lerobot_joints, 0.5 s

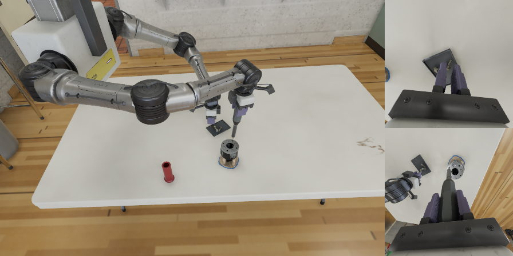R joints 88 9 -93 54 99 -84 16, 652 -31 333, -7 12 -99, 47 -87 -14, 32. L joints 57 32 -91 84 65 -68 -115, 507 167 58, -1 -4 -100, -16 99 -3, 13. Torso joints 439. Base. Camera 669 -725 940, -20 67 -72, 97 23 -6
{"right_j1.pos": 88.5, "right_j2.pos": 8.7, "right_j3.pos": -93.4, "right_j4.pos": 54.1, "right_j5.pos": 98.6, "right_j6.pos": -84.4, "right_j7.pos": 16.3, "right_grip.pos": 34, "left_j1.pos": 57.3, "left_j2.pos": 32.4, "left_j3.pos": -90.9, "left_j4.pos": 84.0, "left_j5.pos": 64.7, "left_j6.pos": -67.9, "left_j7.pos": -114.6, "left_grip.pos": 14, "t1.pos": 439.5, "forward.pos": 0.0, "left.pos": 0.0, "turn_left.pos": 0.0}

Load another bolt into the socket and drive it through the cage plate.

{"right_j1.pos": 88.2, "right_j2.pos": 8.6, "right_j3.pos": -93.2, "right_j4.pos": 53.4, "right_j5.pos": 98.8, "right_j6.pos": -84.4, "right_j7.pos": 15.7, "right_grip.pos": 11, "left_j1.pos": 57.2, "left_j2.pos": 31.5, "left_j3.pos": -93.0, "left_j4.pos": 82.7, "left_j5.pos": 63.2, "left_j6.pos": -67.7, "left_j7.pos": -120.8, "left_grip.pos": 15, "t1.pos": 439.6, "forward.pos": 0.0, "left.pos": -0.2, "turn_left.pos": 0.0}
